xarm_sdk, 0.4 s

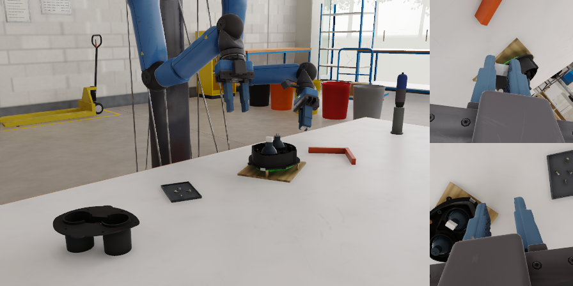R 484 -179 206, 35 -19 -92, -35 -93 6, 32. L 422 190 94, 43 -53 -73, 75 -24 61, 17. Base. Camera 1272 -910 389, -75 62 -25, 64 77 -1
right.set_servo_cartesian([483.7, -178.9, 206.4, 176.2, -23.0, -19.2])
right.set_gripper_position(293)
left.set_servo_cartesian([422.0, 190.1, 93.7, 140.0, 17.2, 58.4])
left.set_gripper_position(156)
base.move(0.0, 0.0, 0.0)

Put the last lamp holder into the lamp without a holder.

right.set_servo_cartesian([483.9, -178.8, 206.4, 175.9, -23.0, -19.4])
left.set_servo_cartesian([440.7, 114.2, 114.5, 151.4, 42.2, 84.2])
left.set_gripper_position(0)
base.move(0.0, -0.1, 0.0)
